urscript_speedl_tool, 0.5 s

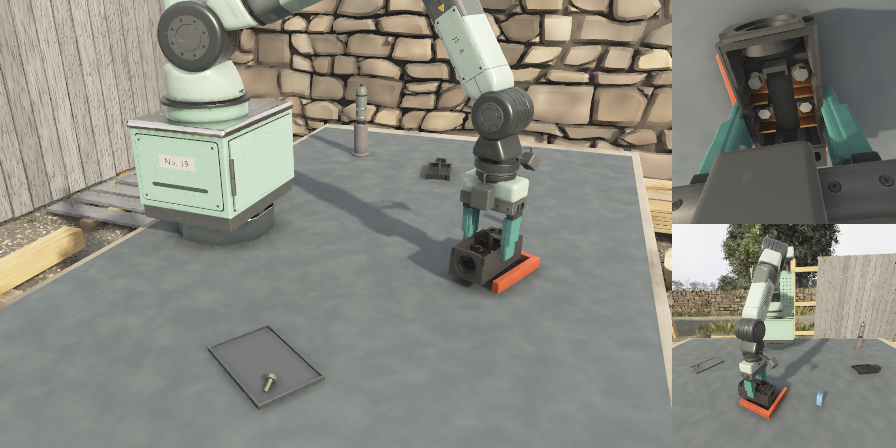R 252 421 878, 0 100 0, -73 0 69, 60. Camera 476, 0 40 92, 100 1 0

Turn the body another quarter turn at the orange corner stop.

speedl(in_tool([0.004, -0.001, 0.015, 0.00, 0.00, 0.08]), a=5)
rq_move(118)
